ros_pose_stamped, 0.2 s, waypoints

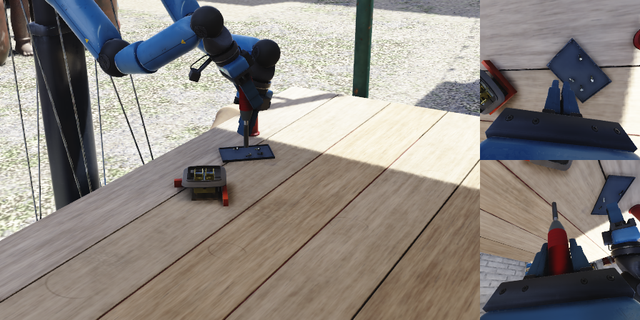R 700 -155 237, 27 40 -88, -82 57 0, 38. L 586 -11 88, -23 -15 -96, 23 95 -20, 8. Base. Camera 1514 -1475 740, -50 77 -39, 84 54 -2
right_pose: {position: {x: 0.7004, y: -0.1553, z: 0.2374}, orientation: {x: -0.448, y: 0.859, z: 0.117, w: 0.221}}
right_gripper: {position: 0.0377}
left_pose: {position: {x: 0.5858, y: -0.0108, z: 0.0880}, orientation: {x: -0.128, y: -0.982, z: 0.088, w: 0.104}}
left_gripper: {position: 0.0082}
base: {forward: 0.0000, left: 0.0000, turn_left: 0.000}

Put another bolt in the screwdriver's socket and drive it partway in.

right_pose: {position: {x: 0.7026, y: -0.1494, z: 0.2409}, orientation: {x: -0.469, y: 0.846, z: 0.125, w: 0.220}}
right_gripper: {position: 0.0280}
left_pose: {position: {x: 0.5832, y: -0.0048, z: 0.0845}, orientation: {x: -0.252, y: -0.960, z: 0.088, w: 0.084}}
left_gripper: {position: 0.0091}
base: {forward: 0.0000, left: -0.0001, turn_left: 0.000}
